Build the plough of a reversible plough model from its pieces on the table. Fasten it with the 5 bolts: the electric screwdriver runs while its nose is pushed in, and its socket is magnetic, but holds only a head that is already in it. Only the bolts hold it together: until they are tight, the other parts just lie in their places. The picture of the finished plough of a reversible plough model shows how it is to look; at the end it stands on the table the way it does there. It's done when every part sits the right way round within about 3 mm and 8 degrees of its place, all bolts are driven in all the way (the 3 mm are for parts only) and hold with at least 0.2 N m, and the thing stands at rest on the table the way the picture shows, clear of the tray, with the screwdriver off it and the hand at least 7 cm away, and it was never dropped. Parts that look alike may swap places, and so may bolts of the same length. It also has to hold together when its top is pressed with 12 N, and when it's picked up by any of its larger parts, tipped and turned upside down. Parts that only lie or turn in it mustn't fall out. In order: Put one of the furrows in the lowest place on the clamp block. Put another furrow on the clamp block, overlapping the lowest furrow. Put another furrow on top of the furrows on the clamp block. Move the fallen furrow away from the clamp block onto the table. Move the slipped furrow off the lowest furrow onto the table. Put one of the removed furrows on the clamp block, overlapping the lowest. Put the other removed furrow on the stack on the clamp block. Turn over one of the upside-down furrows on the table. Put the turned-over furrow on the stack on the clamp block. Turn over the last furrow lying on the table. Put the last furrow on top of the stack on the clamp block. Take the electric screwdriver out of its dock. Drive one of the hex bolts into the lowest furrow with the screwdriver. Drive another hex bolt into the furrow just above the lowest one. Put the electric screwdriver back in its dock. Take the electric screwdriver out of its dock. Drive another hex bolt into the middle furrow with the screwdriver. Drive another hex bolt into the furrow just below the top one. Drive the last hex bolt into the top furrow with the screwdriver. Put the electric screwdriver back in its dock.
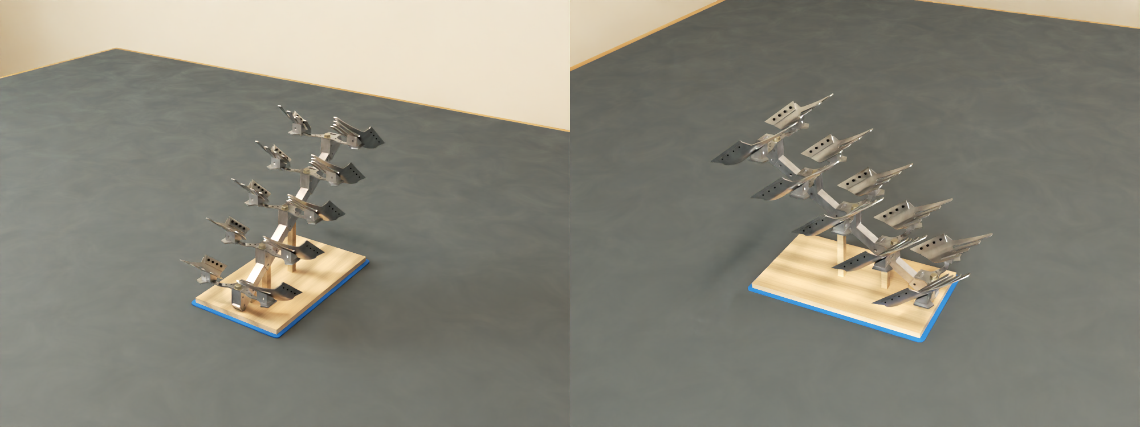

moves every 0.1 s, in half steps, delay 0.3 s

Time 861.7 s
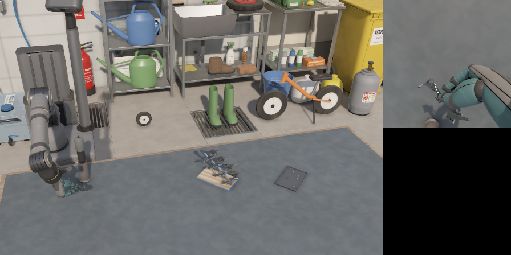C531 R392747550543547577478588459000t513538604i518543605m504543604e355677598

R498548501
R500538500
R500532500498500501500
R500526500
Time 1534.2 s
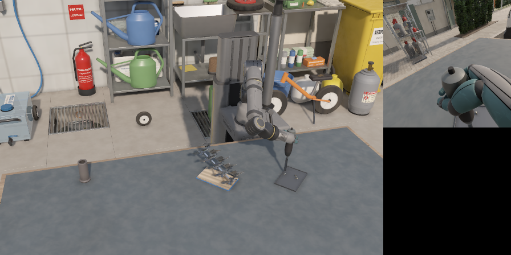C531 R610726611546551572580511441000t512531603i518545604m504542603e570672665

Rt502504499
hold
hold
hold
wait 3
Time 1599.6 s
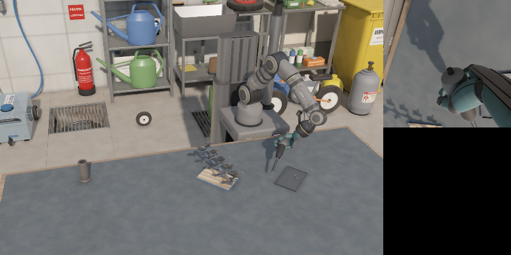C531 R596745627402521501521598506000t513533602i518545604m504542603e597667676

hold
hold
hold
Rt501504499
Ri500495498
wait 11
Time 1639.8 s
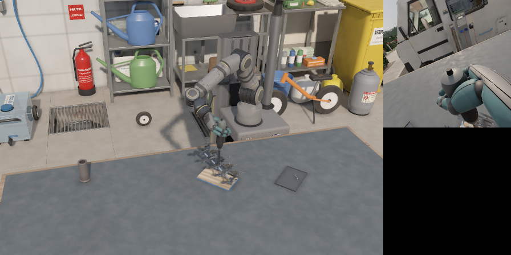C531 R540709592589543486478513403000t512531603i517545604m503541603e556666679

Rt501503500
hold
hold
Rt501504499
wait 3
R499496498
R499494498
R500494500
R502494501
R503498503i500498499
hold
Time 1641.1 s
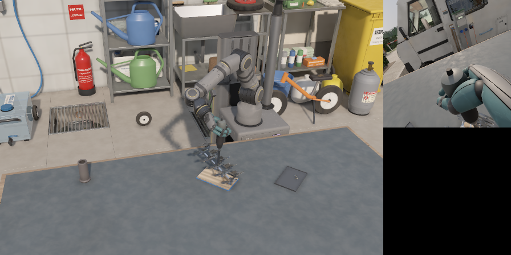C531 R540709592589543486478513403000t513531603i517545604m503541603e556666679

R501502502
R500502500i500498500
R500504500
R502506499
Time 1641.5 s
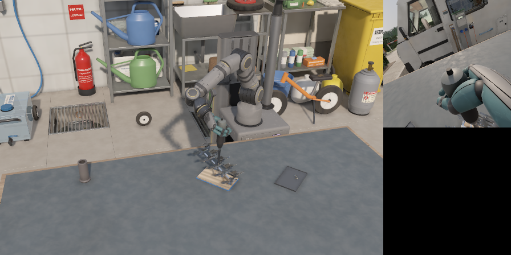C531 R540709592589543486478513403000t513531603i518545603m503541603e556666679

R502506499
R500498500
hold
hold
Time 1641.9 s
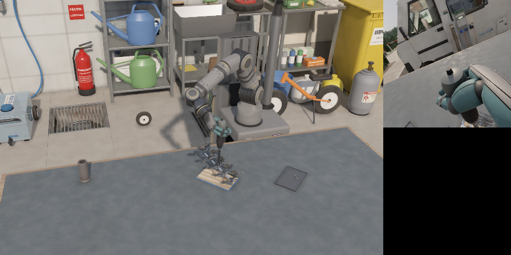C531 R540709592589543486478513403000t513531603i518546604m503541603e556666679

hold
hold
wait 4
Rm500499499
hold
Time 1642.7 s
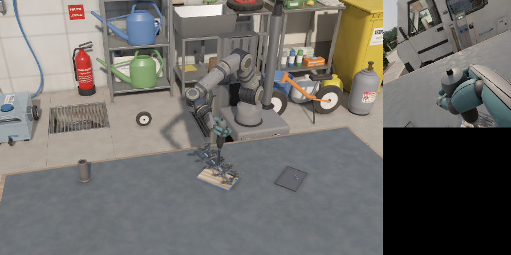C531 R540709592589543486478513403000t513531603i518546604m503541603e556666679

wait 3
R502496499
R502494499
hold
R501494498
hold
R501498498
R501502498i500496499
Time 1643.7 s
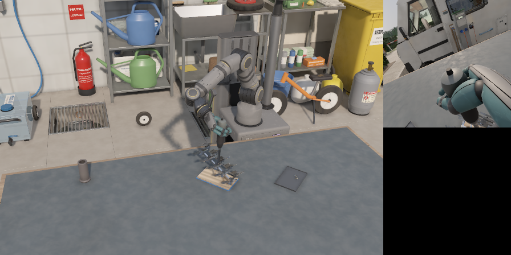C531 R540709592589543486478513403000t513531603i518546604m503541603e557666679

R500504500
R500506500
R500506500i499497499
hold
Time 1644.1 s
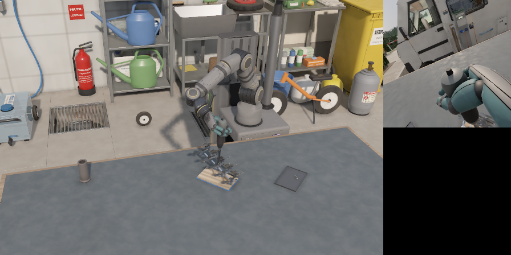C531 R541709592589543486478513403000t513531603i518546604m503541603e557666679

R499504498
R500502500i500497499
hold
hold
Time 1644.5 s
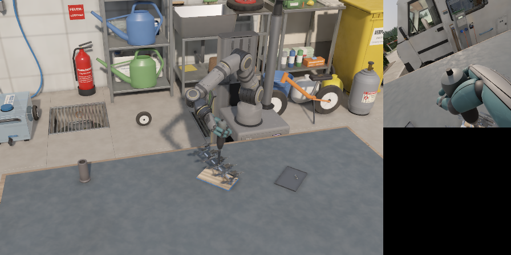C531 R541710592589543486478513403000t513531603i517545604m503541603e556666679

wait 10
Rt502506498i500496498
R500500500t503514495i499491496m501497499
R500502500t504521491i499487494m501494498
R500504500m501494497
R500506500t502517492
R499506498
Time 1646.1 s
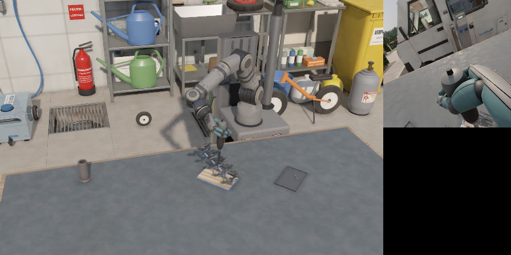C531 R541710592589543486478513403000t513533602i517543603m504540602e556666679

Ri498490496
Rt501516493
Ri497491496
Rt501517493i496492496
Ri496492496
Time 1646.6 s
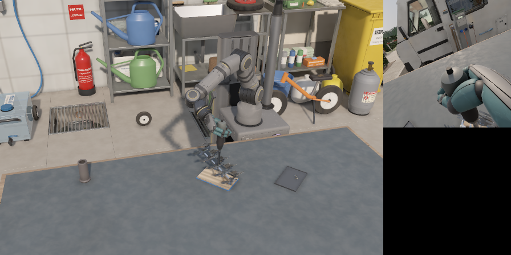C531 R540711592589543486478513403000t515535602i521542603m505538602e556666679

Ri497491496
R502504499i498490496
Ri499489495
hold
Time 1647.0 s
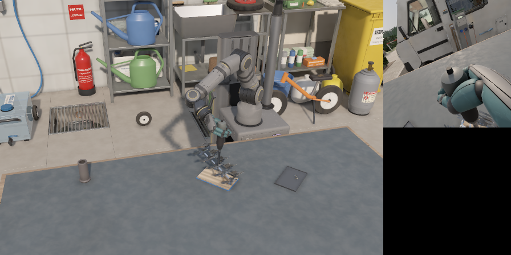C531 R540711592589543486478513403000t515534602i519542603m505538602e556666679

Ri496492496
R499502498i495495498
Ri496493497
Ri498490495
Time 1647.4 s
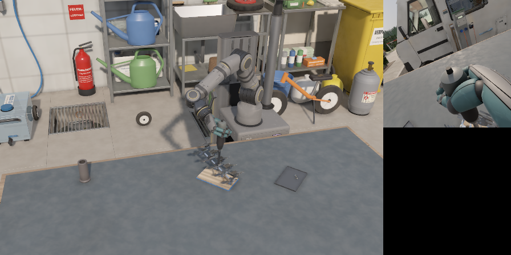C531 R541711592589543486478513403000t515534602i522541602m505538602e556666679

R500504500i498489495
hold
Ri496492497
Rt501516493
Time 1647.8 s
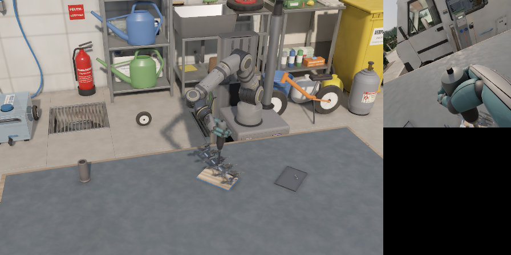C531 R541711592589543486478513403000t515535602i520542602m505538602e556666679

Ri497490496
Ri499488494
hold
Ri496491496
Ri495494497
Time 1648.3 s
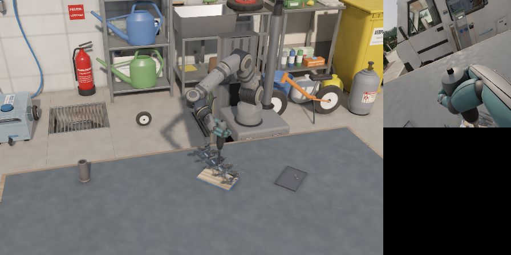C531 R541711592589543485478513403000t514535602i518543603m505538601e556666679

Ri496492497
Ri499489495
Ri499488494
Ri498489495
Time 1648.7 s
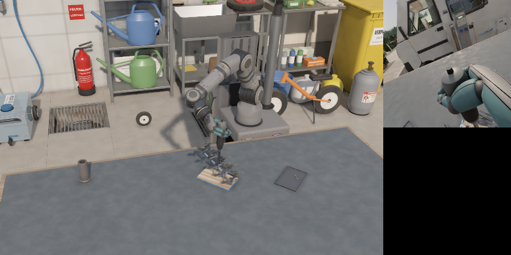C531 R541711592589543486478513403000t514535602i518543603m505538601e556666679

Ri495493497
hold
hold
Ri498489495e491500505
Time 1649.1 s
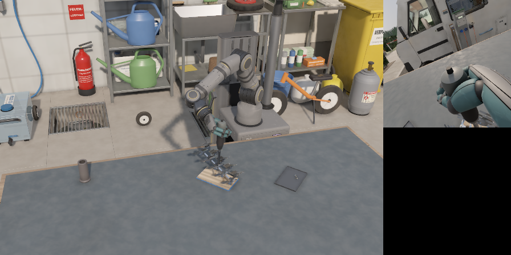C531 R541711592589543486478513403000t515535602i522541602m505538601e556666679

Rt503521490i499484491m499495497
Rt503525487i499481489m499494496
R500506500t504526486m499494496
hold
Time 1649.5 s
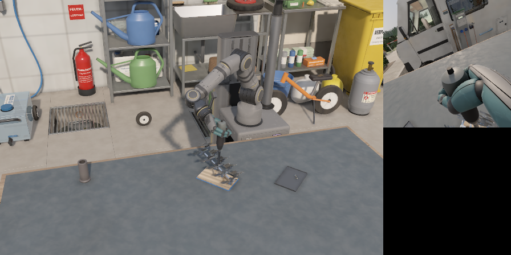C531 R541711592589543486478513403000t514535601i517543603m505538601e556666679

hold
R499504498
hold
hold
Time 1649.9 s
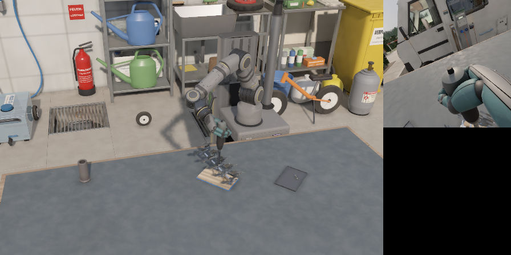C531 R541711592589543486478513403000t514536601i518542602m505537600e555666679

hold
R500506500t503526486
hold
hold
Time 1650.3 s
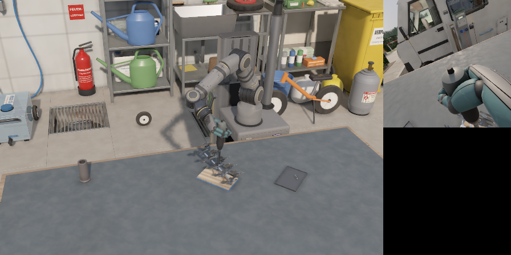C531 R541711592589543486478513403000t514536601i518542602m505537600e555666679

hold
hold
hold
hold
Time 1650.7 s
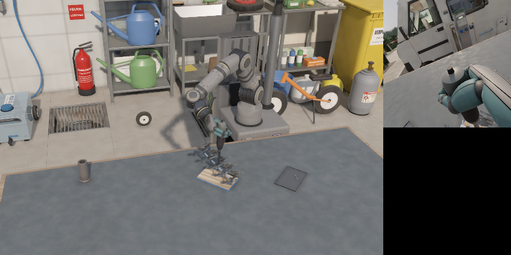C531 R541711592589543486478513403000t514536601i518542602m505537600e555666679

hold
hold
hold
hold
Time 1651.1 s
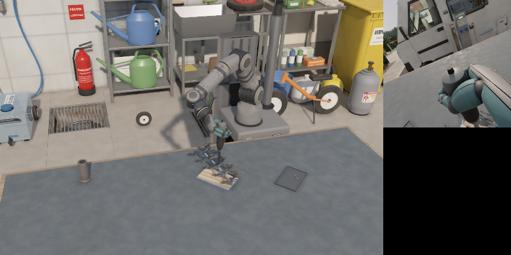C531 R541711592589543486478513403000t514536601i518542602m505537600e555666679

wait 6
R498506501m500495497
hold
hold
Rt504525486m501496498
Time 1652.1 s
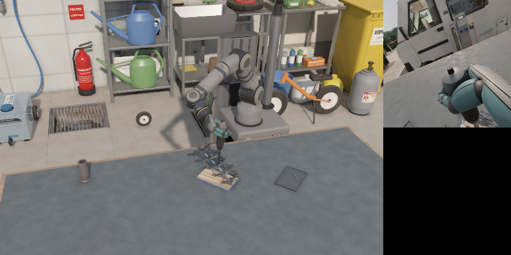C531 R541711592589543486478513403000t514536601i518542602m505537600e555666679

R499506498
hold
hold
hold
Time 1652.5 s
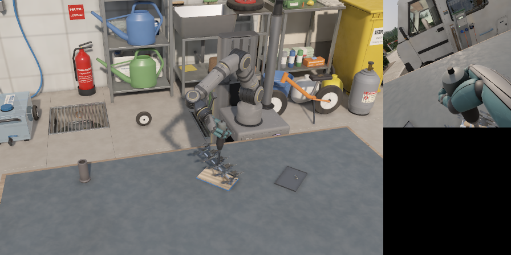C531 R541711592589543485478513403000t513536601i518542602m503537600e555666679

R498506501
hold
hold
hold
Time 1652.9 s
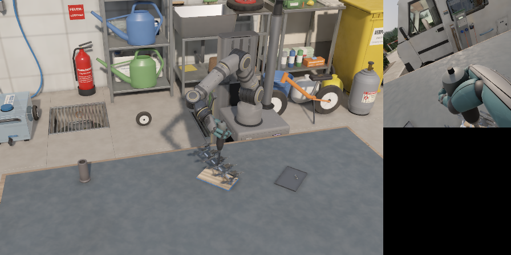C531 R541711592589543485478512403000t513536601i518542602m503537601e555666679

R500506500
Rt503525487
hold
R498506499t504524487i498482489
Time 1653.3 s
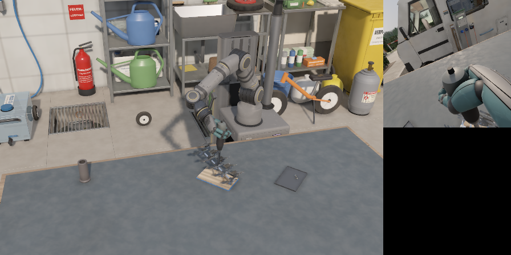C531 R541712592589543485478513403000t513536601i518542602m503537601e555666679

hold
hold
hold
hold
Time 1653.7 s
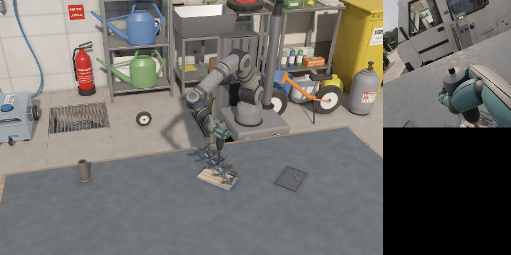C531 R541712592589543486478513403000t513536601i518542602m503537601e555666679

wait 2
Rt503520490i498485492m501497498
R500504500t502514495i499490495m501499500
Rt501508497i499493497m501500501
R502502499t500505499i499494498m500501501
Rt500504499i500495498
Rt499503500i500496499m500501501
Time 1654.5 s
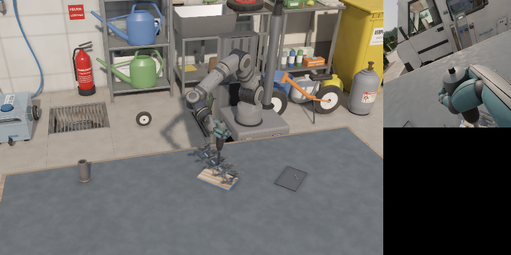C531 R541712592589543485478513403000t513536601i518542602m503537601e555666679

R500500500t500502500i500497499m500501501
R500490500
R500482500i499498499
R500482500t500503499
Ri500498500
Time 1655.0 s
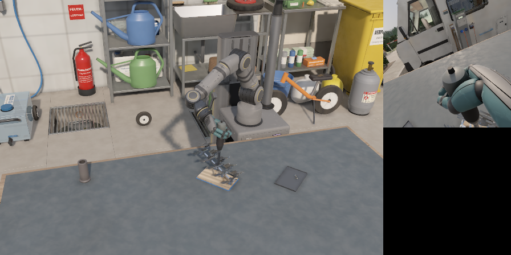C531 R541712592589543485478513403000t513532603i518544603m504540603e555666679

hold
Rt501502500
hold
hold
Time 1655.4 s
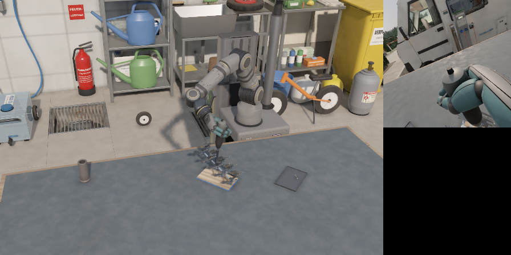C531 R541709592589543486478513403000t513532603i517545603m504540603e556666680

Rm500501500
hold
Rt500504499m500502501
Rm500501501
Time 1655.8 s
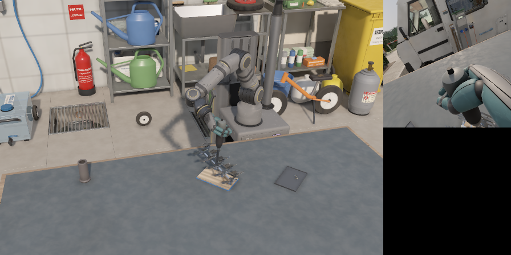C531 R541709592589543486478513403000t513531603i518546604m504540603e556666680

hold
hold
hold
hold
Ri499496499
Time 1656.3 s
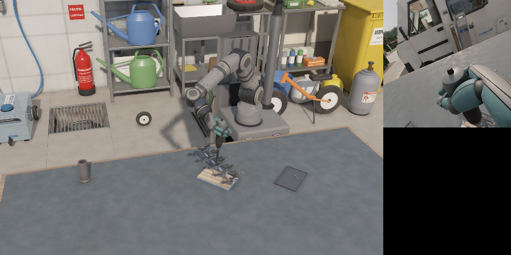C531 R541709592589543486478513403000t512532603i518546604m504542604e556666680

hold
hold
Rt501503499
hold
Ri500496498
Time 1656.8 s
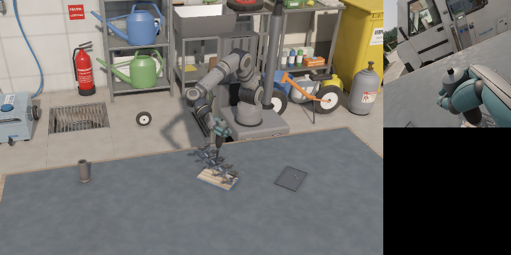C531 R541709592589543486478513403000t512531603i517546604m504542604e556666680

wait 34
Rt502503500
hold
Ri500498500
hold
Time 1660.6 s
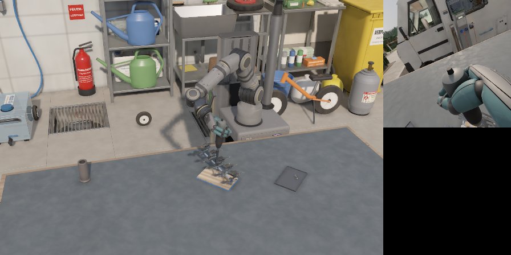C531 R541709592589543486478513403000t512532603i517544603m504542604e556666680

hold
Rt500504499
hold
hold
hold
